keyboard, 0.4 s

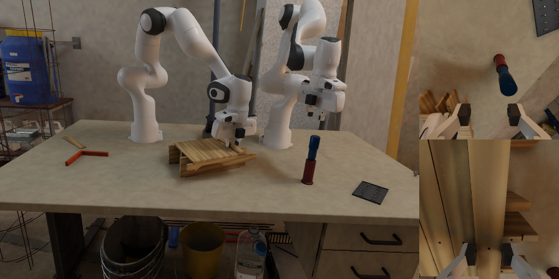R 118 396 1085, -5 100 7, 89 1 45, 30. L 428 246 1035, -1 100 0, 43 0 -90, 46. Camera 515, 2 33 94, 100 -5 0

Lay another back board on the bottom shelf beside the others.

R> a1 f6 s1 x10
